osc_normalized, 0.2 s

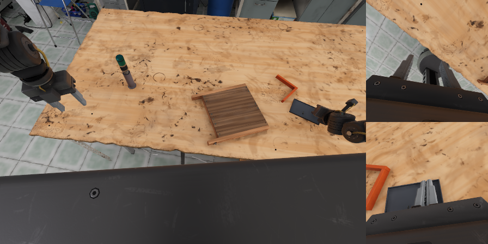R 473 -724 37, 66 -42 -62, -54 -84 -1, 2. L 419 350 274, 0 0 -100, 26 -96 0, 60. Base. Camera 112 -4 723, 44 -3 -90, -6 -100 0

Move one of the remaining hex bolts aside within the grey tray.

[-0.003, -0.009, -0.040, 0.006, 0.003, -0.036, 1.00, 0.000, 0.000, 0.000, 0.000, 0.000, 0.000, -0.09, 0.000, 0.000, 0.000]
